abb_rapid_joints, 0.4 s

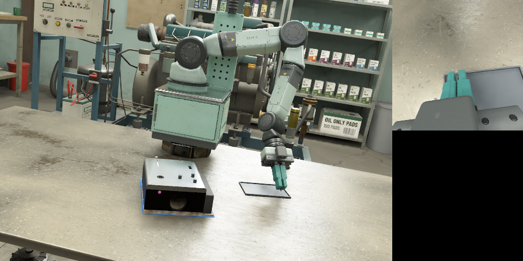R joints -97 69 -28 122 34 -33 36, 270 365 36, 69 27 -67, 37 -93 0, 6. Camera 1536 284 501, -95 -16 -26, -20 97 14
MoveAbsJ [-96.9,69.2,-27.8,121.5,34.3,-32.7,36.2], vmax, fine, tool0;
g_MoveTo 6.0;

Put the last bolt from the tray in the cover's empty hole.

MoveAbsJ [-88.6,55.9,-28.8,125.5,28.6,-22.7,35.2], vmax, fine, tool0;
g_MoveTo 0.0;
